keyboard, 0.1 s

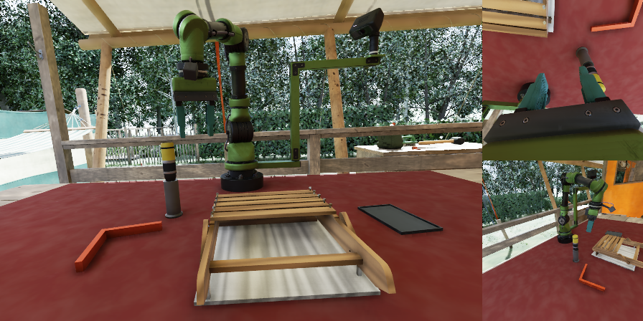R -109 12 547, -5 99 16, -95 0 -32, 56. Camera 243, -1 16 99, 100 5 0

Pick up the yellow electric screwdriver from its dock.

> a19 r3 w11 k2 e5
